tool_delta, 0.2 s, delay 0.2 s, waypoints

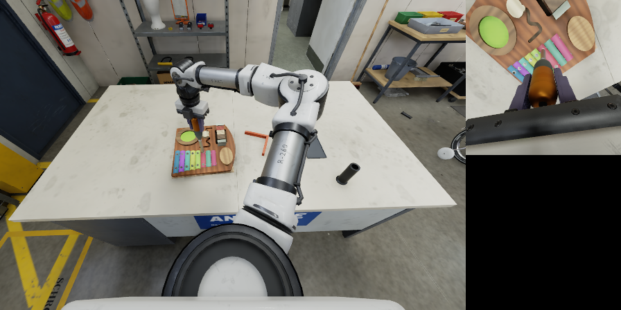R -147 484 522, 1 100 0, 94 -1 -34, 35. Base. Head 0 52. Camera 683, 0 79 62, 100 0 0

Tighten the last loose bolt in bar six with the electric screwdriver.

R499500501500500501465 B500499500 E495500
